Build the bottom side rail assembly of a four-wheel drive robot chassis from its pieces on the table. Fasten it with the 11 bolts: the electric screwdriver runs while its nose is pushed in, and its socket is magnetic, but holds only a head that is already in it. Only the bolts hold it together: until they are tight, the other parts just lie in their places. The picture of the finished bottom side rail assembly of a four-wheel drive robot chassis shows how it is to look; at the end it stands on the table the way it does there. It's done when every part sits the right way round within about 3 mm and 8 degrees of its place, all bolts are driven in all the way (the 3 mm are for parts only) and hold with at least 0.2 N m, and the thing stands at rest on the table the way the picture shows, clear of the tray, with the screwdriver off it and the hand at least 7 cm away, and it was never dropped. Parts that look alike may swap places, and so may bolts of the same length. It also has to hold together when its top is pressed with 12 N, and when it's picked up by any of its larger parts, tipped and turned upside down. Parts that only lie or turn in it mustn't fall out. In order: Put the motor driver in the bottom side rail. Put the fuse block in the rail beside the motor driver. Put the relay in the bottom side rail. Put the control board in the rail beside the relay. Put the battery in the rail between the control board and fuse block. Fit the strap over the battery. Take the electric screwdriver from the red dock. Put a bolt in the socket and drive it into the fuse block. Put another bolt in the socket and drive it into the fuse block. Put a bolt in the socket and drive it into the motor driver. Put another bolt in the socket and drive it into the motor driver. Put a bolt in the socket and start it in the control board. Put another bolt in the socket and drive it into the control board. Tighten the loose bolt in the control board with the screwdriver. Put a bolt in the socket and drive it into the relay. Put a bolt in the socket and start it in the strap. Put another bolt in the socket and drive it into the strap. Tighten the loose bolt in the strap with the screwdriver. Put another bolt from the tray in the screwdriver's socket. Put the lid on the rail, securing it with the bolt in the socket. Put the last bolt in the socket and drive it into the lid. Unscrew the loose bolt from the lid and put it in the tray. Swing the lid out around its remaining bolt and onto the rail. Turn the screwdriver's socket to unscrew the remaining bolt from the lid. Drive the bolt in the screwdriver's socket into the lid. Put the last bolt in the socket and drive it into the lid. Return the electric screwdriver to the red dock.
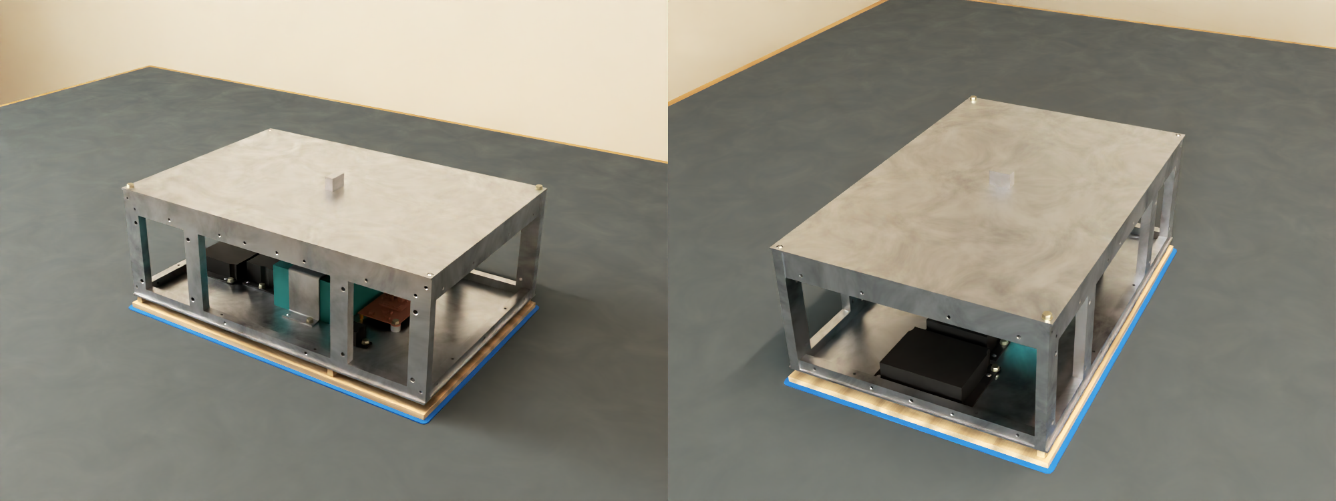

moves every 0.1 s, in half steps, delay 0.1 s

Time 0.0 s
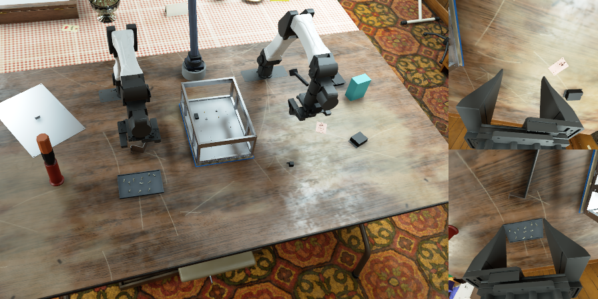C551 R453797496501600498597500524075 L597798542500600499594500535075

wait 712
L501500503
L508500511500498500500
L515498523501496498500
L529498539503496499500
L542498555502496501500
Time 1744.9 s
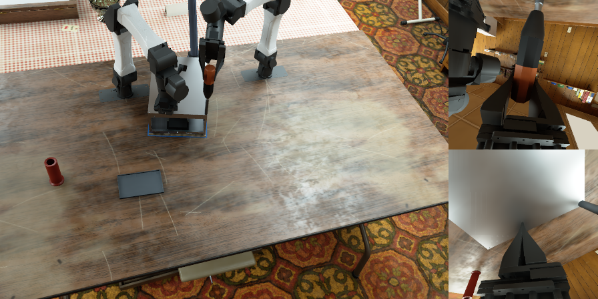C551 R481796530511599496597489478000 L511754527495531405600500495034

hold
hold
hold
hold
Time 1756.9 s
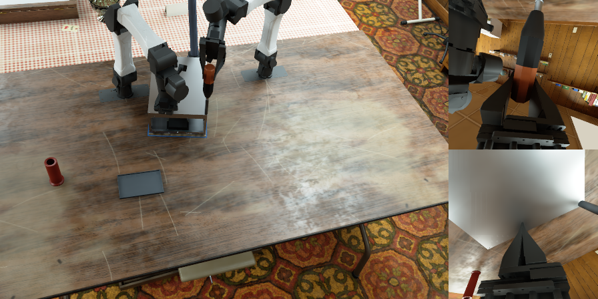C551 R481796530511599496597489478000 L511753526488531406599500488034

L472410484471524530500
L472408484470526532500
L474404485469526531500
L474402485469526531500
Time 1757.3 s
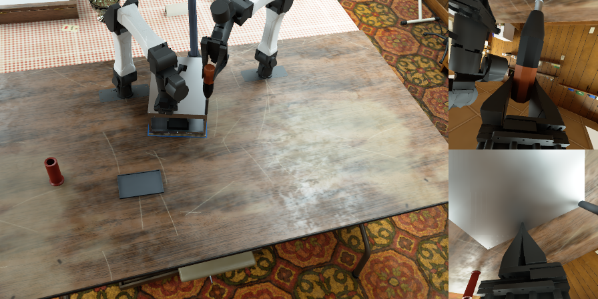C551 R481796530511599496597489478000 L511753526474532409596500473034

L474402485469526531500
L473400486469526531500
L475398487469526529500
L475396487469526529500
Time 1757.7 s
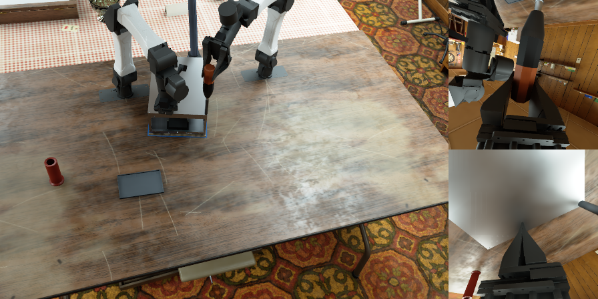C551 R481796530511599496597489478000 L510753526460532414591500458034

L475396487469524529500
L477398488471520530500
L477396488470516532500
L477396488470512532500
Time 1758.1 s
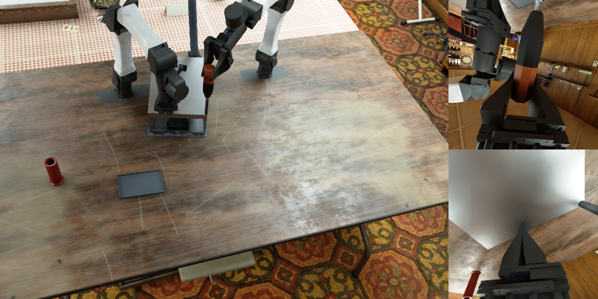C551 R481796530511599496597489478000 L510753526449532421584500446034

hold
L477396488
hold
hold
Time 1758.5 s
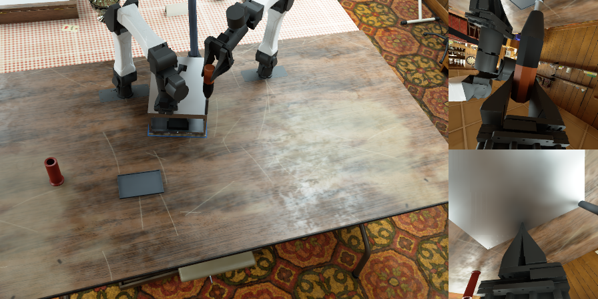C551 R481796530511599496597489478000 L510753526446532422582500443034

hold
hold
hold
hold
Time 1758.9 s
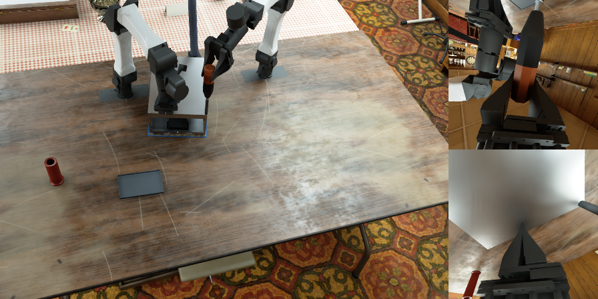C551 R481796530511599496597489478000 L510753526446532422582500443034

hold
hold
hold
L478396487472502533500
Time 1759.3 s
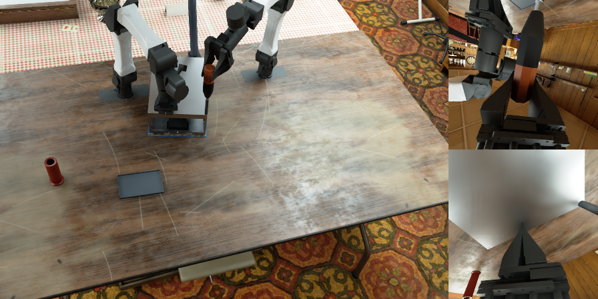C551 R481796530511599496597489478000 L510753526446532422582500443034

L479398485473488536500
L480398486474472538500
L486402484476460539500
L486404484476456539500
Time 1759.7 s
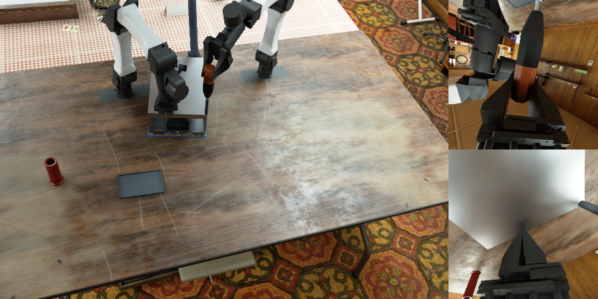C551 R481796530511599496597489478000 L510753526456532416588500453034

L486408484477456537500
L486414484477456537500
L488418485476456535500
L488422485476458535500
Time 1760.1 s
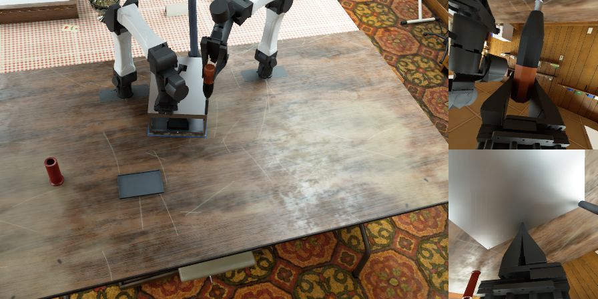C551 R481796530511599496597489478000 L511753526481532407598500480034

L486424484475472532500
L482422482475486532500
hold
hold
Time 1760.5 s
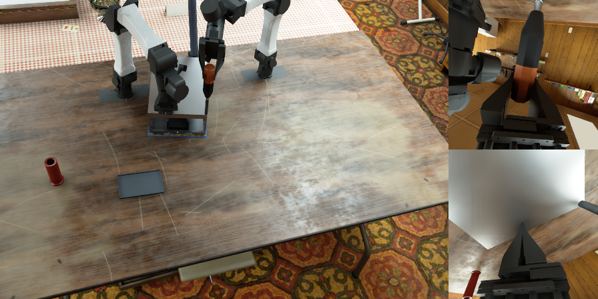C551 R481796530511599496597489478000 L511753527495532405600500494034

hold
hold
hold
hold
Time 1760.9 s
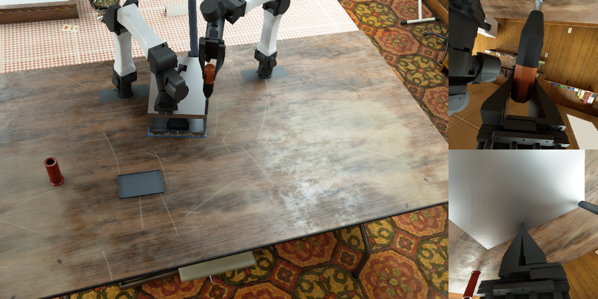C551 R481796530511599496597489478000 L511753527495532405600500494034

hold
hold
hold
hold
